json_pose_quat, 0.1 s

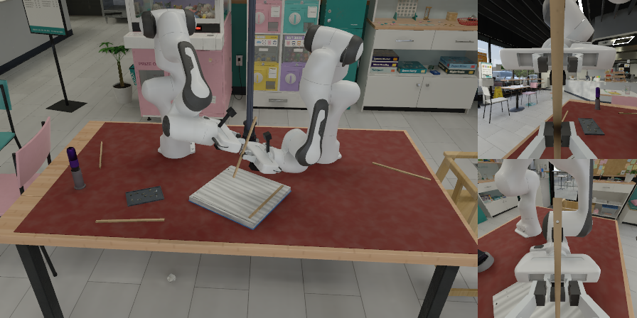R 459 -19 299, -40 85 -35, 91 42 0, 26. L 451 0 222, 40 -85 34, -91 -42 0, 8. Camera 1731 66 973, -86 -6 -51, -7 100 0
{"right": {"position": [0.459, -0.019, 0.299], "rotation": [0.483, -0.442, -0.691, -0.306], "gripper": 0.026}, "left": {"position": [0.451, 0.000, 0.222], "rotation": [0.440, 0.484, -0.307, 0.692], "gripper": 0.008}}

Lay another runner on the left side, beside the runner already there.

{"right": {"position": [0.454, -0.008, 0.295]}, "left": {"gripper": 0.000}}
